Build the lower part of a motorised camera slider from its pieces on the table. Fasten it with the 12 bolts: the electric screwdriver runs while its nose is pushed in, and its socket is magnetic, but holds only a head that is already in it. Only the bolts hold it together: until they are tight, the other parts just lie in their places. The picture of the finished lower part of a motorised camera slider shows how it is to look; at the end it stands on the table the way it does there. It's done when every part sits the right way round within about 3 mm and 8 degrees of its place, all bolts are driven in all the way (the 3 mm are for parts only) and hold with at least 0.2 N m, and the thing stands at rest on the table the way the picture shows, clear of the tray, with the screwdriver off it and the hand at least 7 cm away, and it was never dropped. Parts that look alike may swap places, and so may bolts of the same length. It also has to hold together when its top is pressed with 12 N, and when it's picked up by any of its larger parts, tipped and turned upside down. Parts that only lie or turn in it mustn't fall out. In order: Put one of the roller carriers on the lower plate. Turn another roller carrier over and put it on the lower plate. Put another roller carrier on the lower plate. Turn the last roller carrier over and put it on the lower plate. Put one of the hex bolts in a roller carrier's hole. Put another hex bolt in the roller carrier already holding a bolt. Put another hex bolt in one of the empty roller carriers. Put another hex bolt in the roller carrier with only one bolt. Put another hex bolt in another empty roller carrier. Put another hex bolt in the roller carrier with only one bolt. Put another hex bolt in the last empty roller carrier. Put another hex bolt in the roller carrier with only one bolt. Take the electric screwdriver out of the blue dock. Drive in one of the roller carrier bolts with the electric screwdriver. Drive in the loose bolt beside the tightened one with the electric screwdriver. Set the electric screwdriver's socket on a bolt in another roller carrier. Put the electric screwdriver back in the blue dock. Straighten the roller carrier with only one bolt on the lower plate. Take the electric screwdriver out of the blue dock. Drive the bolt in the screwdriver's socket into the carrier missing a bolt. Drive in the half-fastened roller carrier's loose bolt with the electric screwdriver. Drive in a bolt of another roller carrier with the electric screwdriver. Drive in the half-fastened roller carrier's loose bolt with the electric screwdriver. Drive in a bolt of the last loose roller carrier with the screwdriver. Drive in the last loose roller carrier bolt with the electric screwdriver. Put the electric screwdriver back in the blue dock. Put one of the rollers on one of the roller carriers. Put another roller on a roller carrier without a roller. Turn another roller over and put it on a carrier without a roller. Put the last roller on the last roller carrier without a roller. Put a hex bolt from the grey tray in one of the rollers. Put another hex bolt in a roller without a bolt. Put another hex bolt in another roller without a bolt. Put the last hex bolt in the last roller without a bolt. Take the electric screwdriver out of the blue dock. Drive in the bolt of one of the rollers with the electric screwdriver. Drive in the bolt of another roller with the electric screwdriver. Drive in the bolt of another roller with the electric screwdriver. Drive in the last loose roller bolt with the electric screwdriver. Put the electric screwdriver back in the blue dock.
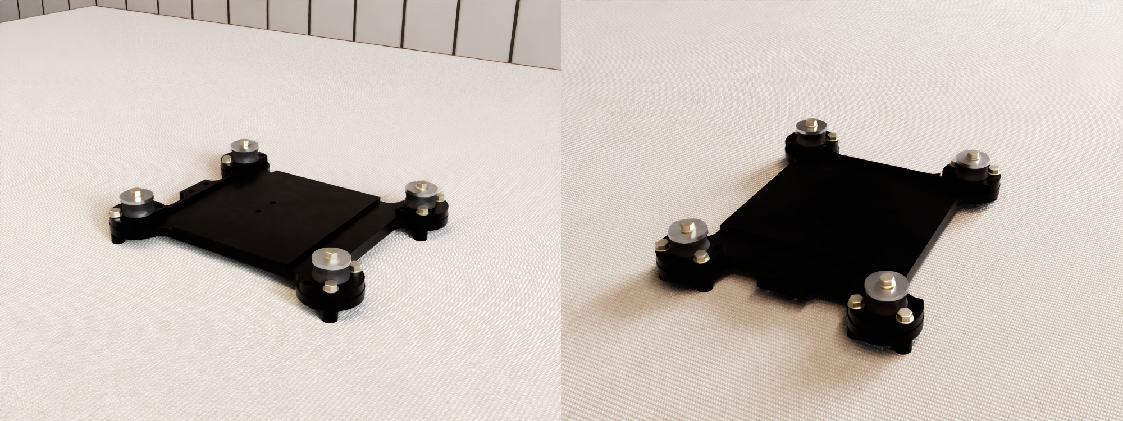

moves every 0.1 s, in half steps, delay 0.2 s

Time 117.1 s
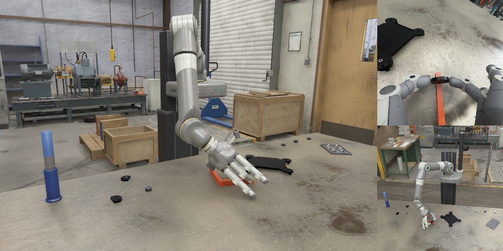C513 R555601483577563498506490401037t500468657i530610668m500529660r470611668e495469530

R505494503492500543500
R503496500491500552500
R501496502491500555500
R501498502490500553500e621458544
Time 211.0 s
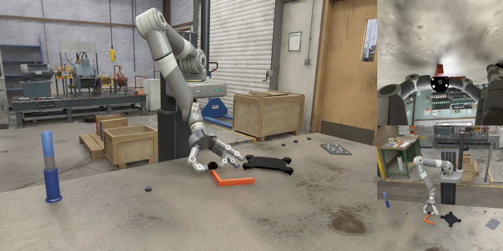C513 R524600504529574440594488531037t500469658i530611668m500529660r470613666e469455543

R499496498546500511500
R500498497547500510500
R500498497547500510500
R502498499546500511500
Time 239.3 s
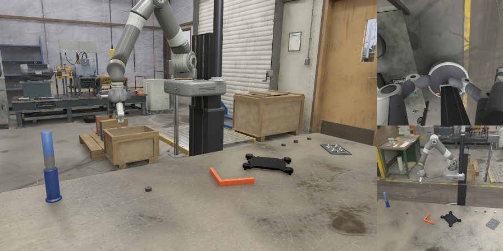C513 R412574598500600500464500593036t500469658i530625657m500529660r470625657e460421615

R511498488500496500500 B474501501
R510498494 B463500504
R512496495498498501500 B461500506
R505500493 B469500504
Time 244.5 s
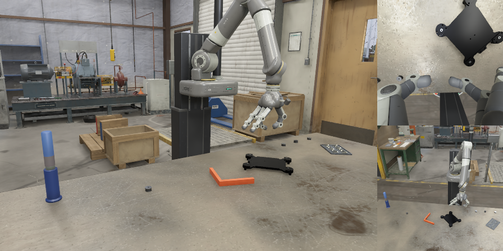C513 R596574565500600500410500457036t500469658i530625657m500529660r470625657e574421611

R483500483500506500500 B501501510
R481500484500506500500
R483500486500504500500
R488500489500504500500
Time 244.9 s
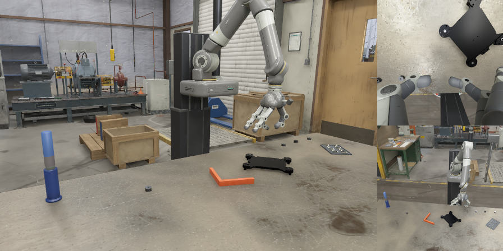C513 R597574564500600500410500457036t500469658i530625657m500529660r470625657e575421610

R495498494
hold
R499500498
hold
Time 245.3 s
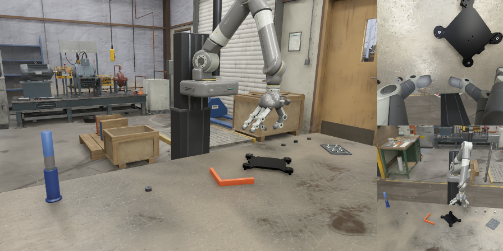C513 R594574562500600500409500459036t500469658i530625657m500529660r470625657e574421609

hold
hold
hold
B500500500
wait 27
Rt500503500m500497500
R510498502500488500500t500511500m500489500
R524494506500472500500t500512500m500488500
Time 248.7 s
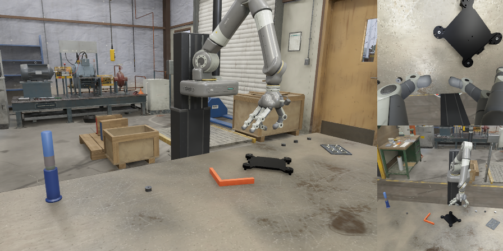C513 R594574562500600500409500459036t500469658i530625657m500528660r470625657e574421609

R536492512500460500500t500511500m500489500
R543490514500450500500
R546488514500446500500t500498498i500499501m500495497r500499500
R544488512500448500500t500504496i500495504m500487493r500496503
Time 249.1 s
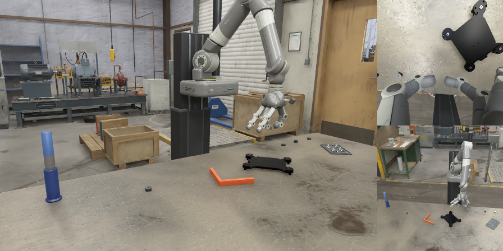C513 R600573564500600500421500439013t500480658i530625657m500516661r470625657e574420610

R546490514502448499500t500509493i500493506m500480488r500493506
R546492514502446499500t500509495i500493506m500485492r500492506
R546492514500446500500t500500503i500504496m500510506r500504497
R544492515500446500500i500506495
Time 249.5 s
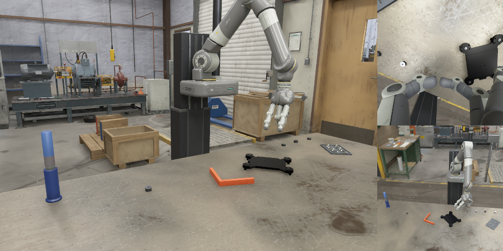C513 R611571567500600500453500412000t500485655i530620661m500503654r470620661e575421610

R544492515500446500500r500507494
R546492514502448499500t500499501
R546494514502448499500m500501500
R544496512500448500500
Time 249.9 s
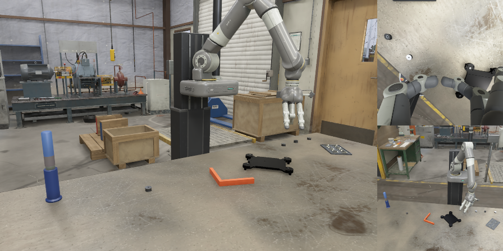C513 R621569570500600500494500400007t500483658i530625657m500514660r470624658e576422610

R544498512500446500500
R544500515500446500500
R546500514500448500500
R547500515502448499500
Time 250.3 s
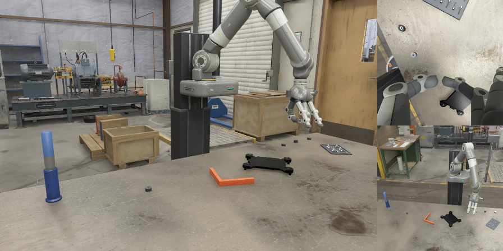C513 R630568572500600500530500405008t500483658i530625657m500514660r470624657e578423608

R546500514502446499500
R544500512500448500500
R546500514500448500500
R547500515500446500500
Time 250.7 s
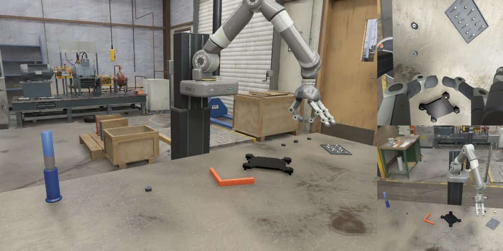C513 R642568576499600501571501429008t500483658i530625657m500514660r470624657e581428605

R546500514500446500500
R543498514500448500500
R544498515500448500500
R546500514500448500500
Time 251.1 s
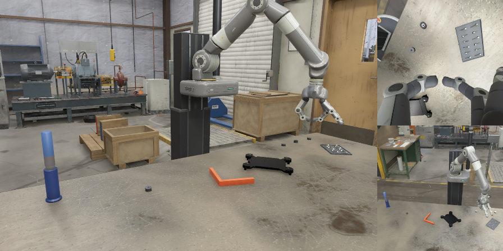C513 R651568579499600500591501460008t500483658i530625657m500514660r470625657e584431604

R546506514500448500500
R546508514502448499500
R546510514502446499500
R543514514499446498500
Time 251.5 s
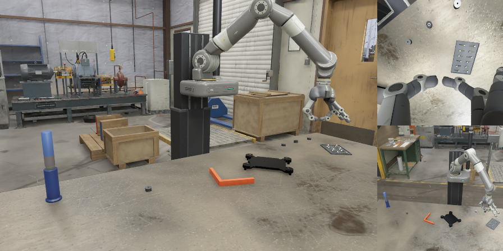C513 R662569582498600500600502505008t500483658i530625657m500514660r470625657e590438601

R543518514499448498500
R546522514500448500500
R546526514500446500500
R547530515499446498500
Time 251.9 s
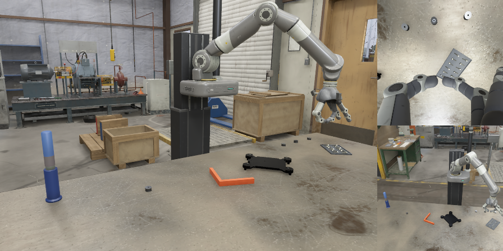C513 R672572585498600500589502545008t500483658i530625657m500514660r470625657e595446599

R547536515499446498500
R546540514500448500500
R544544512500448500500
R546546514500446497500
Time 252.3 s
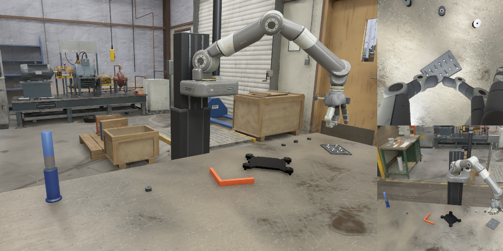C513 R683580589498600499562502578008t500483658i530625657m500514660r470625657e602458598

R544546515500448497500
R543544514499450498500
R533536508499460498500
R521524506499474498500
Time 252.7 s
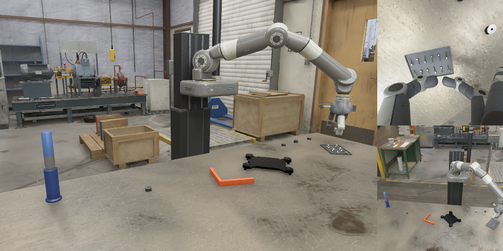C513 R692589591499600499531502595008t500483658i530625657m500514660r470625657e607469599

R510510502
R504502502500498497500
hold
R497498500500500500500
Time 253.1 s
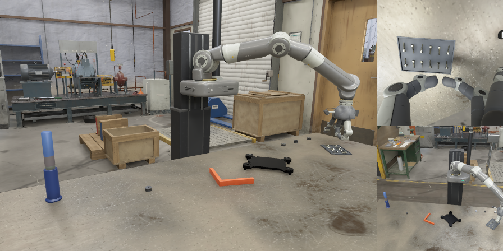C513 R697594593499600498510502600008t500483658i530625657m500514660r470625657e611478601

hold
R500500500
hold
hold
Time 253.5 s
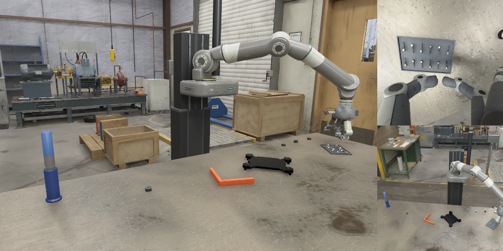C513 R697594593499600498509502600008t500483658i530625657m500514660r470625657e610477601

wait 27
R497500500
R490508498
R482518497
R476526497
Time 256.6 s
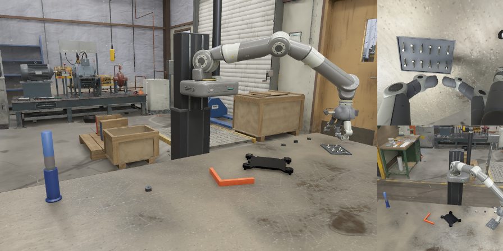C513 R696595593499600498510502600008t500483658i530625657m500514660r470625657e610477600

R473528496500498500500
R479526497
R490522498
R497518500
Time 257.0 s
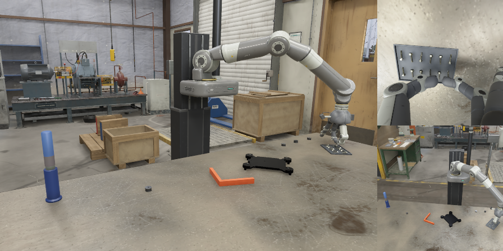C513 R691601592499600498509502600008t500483658i530625657m500514660r470625657e609477598

R500516500
hold
hold
Rm500501501
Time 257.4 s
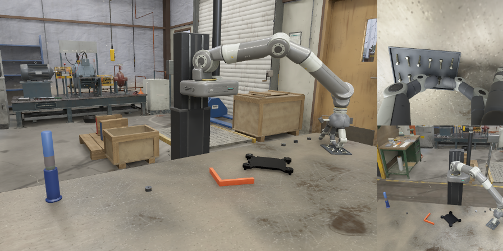C513 R691605592499600498509502600007t500483658i530625657m500514659r470625657e609479598

hold
Rt500504500m500498501
Rt500505500m500496501
Rt500505500m500495500
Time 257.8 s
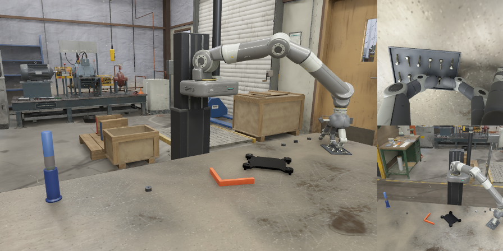C513 R691604592499600498509502600007t500484658i530625657m500514660r470625657e609479598

Rt500504500m500495500
Rt500500499m500498499r500499501
Rt500501498i500497502m500498498r500496504
Ri500496504r500494505
